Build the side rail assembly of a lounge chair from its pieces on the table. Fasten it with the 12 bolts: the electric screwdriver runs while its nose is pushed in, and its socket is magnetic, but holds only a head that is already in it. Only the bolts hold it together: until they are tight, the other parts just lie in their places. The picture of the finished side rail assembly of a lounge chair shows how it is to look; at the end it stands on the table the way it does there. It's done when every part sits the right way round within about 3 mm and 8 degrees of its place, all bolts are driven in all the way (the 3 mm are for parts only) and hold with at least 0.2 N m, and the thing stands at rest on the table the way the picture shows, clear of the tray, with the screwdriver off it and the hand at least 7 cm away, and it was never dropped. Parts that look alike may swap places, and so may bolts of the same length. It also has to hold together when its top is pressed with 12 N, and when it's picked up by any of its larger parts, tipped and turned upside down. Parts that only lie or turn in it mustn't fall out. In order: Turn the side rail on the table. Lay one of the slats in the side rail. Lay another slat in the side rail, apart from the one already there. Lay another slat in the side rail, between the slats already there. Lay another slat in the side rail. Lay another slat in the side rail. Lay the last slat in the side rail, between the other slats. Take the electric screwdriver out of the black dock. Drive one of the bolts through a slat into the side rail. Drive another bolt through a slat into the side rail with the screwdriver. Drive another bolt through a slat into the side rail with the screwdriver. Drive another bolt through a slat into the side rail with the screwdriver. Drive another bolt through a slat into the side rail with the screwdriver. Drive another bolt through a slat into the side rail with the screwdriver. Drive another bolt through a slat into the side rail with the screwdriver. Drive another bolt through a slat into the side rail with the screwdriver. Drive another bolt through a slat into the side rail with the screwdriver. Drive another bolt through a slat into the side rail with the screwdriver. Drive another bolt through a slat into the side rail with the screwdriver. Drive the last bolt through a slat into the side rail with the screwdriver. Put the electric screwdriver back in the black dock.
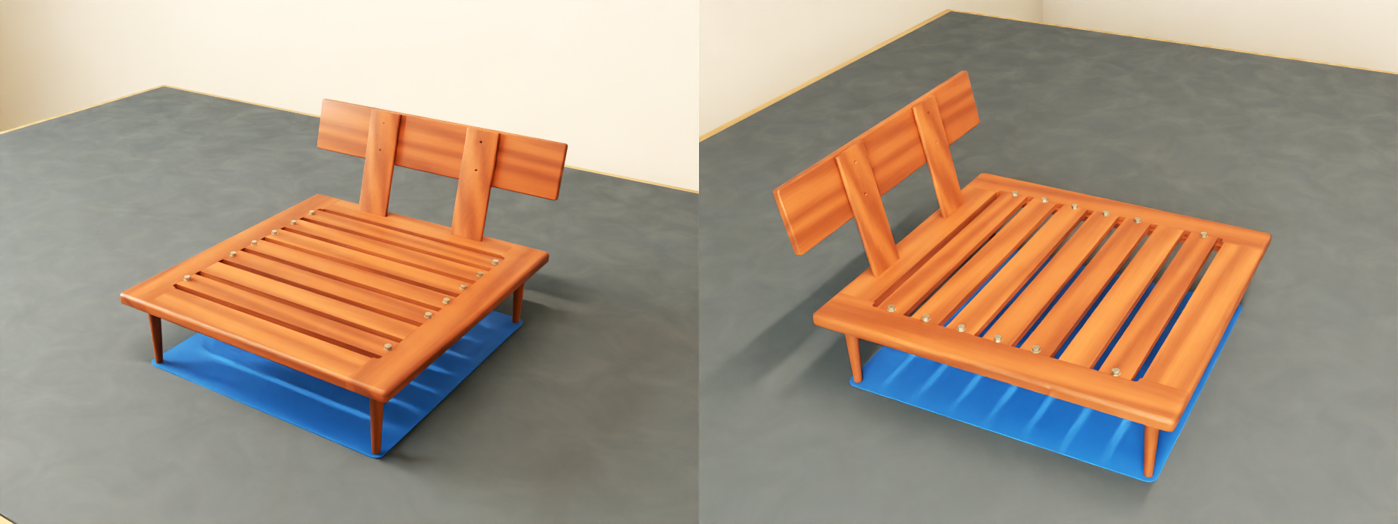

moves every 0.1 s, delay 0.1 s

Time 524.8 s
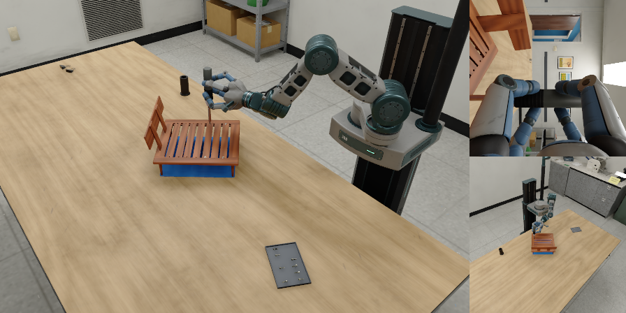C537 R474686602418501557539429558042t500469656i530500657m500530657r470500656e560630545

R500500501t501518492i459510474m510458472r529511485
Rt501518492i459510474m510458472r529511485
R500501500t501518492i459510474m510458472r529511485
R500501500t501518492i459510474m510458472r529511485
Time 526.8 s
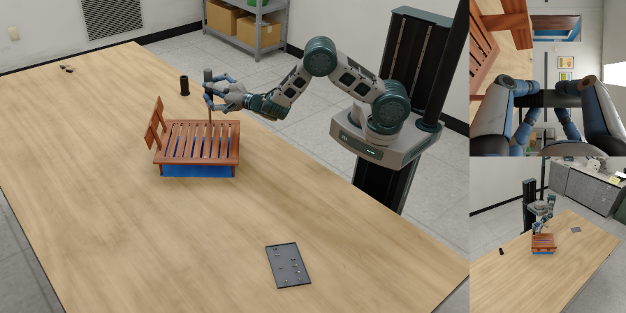C537 R474688602417501556539429559042t500469656i530500657m500530657r470500656e560631546

Rt501518492i459510474m510458472r529511485
Rt501518492i459510474m510458472r529511485
Rt501518492i459510474m510458472r529511485
Rt501518492i459510474m510458472r529511485
Rt501518492i459510474m510458472r529511485
Rt501518492i459510474m510458472r529511485
Rt501518492i459510474m510458472r529511485
Rt501518492i459510474m510458472r529511485
Rt501518492i459510474m510458472r529511485
Rt501518492i459510474m510458472r529511485
Rt501518492i459510474m510458472r529511485
Rt501518492i459510474m510458472r529511485
Rt501518492i459510474m510458472r529511485
Rt501518492i459510474m510458472r529511485
Rt501518492i459510474m510458472r529511485
Rt501518492i459510474m510458472r529511485
Rt501518492i459510474m510458472r529511485
Rt501518492i459510474m510458472r529511485
Rt501518492i459510474m510458472r529511485
Rt501518492i459510474m510458472r529511485
Rt501518492i459510474m510458472r529511485
Rt501518492i459510474m510458472r529511485
Rt501518492i459510474m510458472r529511485
Rt501518492i459510474m510458472r529511485
Rt501518492i459510474m510458472r529511485
Rt501518492i459510474m510458472r529511485
Rt501518492i459510474m510458472r529511485
Rt501518492i459510474m510458472r529511485
Rt501518492i459510474m510458472r529511485
Rt501518492i459510474m510458472r529511485
Rt501518492i459510474m510458472r529511485
Rt501518492i459510474m510458472r529511485
Rt501518492i459510474m510458472r529511485
Rt501518492i459510474m510458472r529511485
Rt501518492i459510474m510458472r529511485
Rt501518492i459510474m510458472r529511485
R500498500t501518492i459510474m510458472r529511485
R500498499t501518492i459510474m510458472r529511485
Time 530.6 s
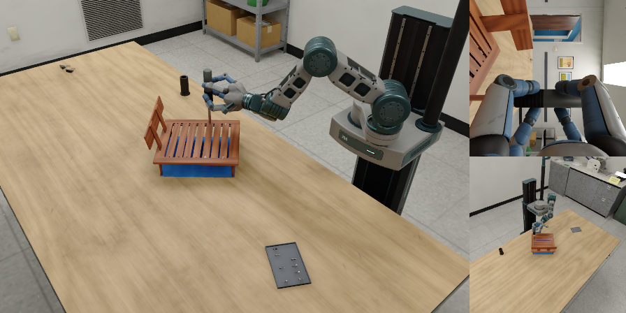C537 R474688602418501557539429558042t500469656i530500657m500530657r470500656e560631546

R501500498t501518492i459510474m510458472r529511485
R501501499t501518492i459510474m510458472r529511485
R501500502t501518492i459510474m510458472r529511485
R500499501t501518492i459510474m510458472r529511485
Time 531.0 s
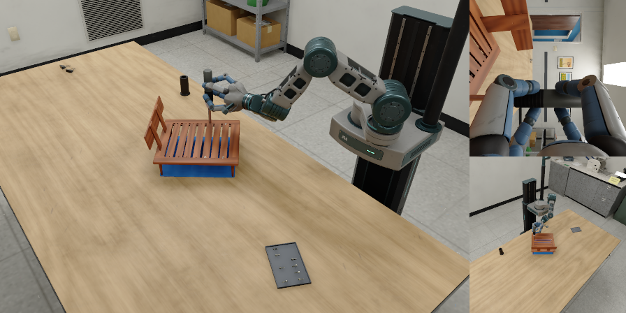C537 R474688602417501556539429558042t500469656i530500657m500530657r470500656e560631545

R499499499t501518492i459510474m510458472r529511485
R500500498t501518492i459510474m510458472r529511485
R502500500t501518492i459510474m510458472r529511485
R501501502t501518492i459510474m510458472r529511485
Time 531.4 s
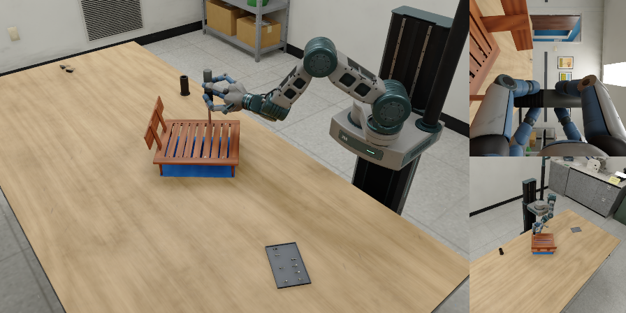C537 R474688601418501557539429558042t500469656i530500657m500530657r470500656e560631545

R498501503t501518492i459509474m510458472r529511485
R498501501t501518492i459509474m510458472r529511485
Rt501518492i459510474m510458472r529511485
R501501499t501518492i459510474m510458472r529511485
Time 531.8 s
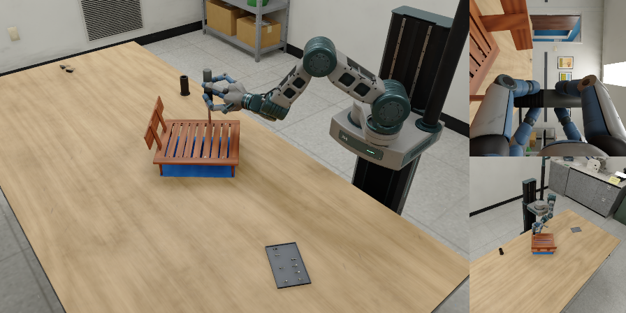C537 R474688602418501557539429558042t500469656i530500657m500530657r470500656e559631546

Rt501518492i459509474m510458472r529511485
Rt501518492i459509474m510458472r529511485
R500500500t501518492i459509474m510458472r529511485
Rt501518493i459509474m510458473r529511485
Rt501518493i459509474m510458473r529511485
Rt501518492i459509474m510458472r529511485
Rt501518492i459509474m510458472r529511485
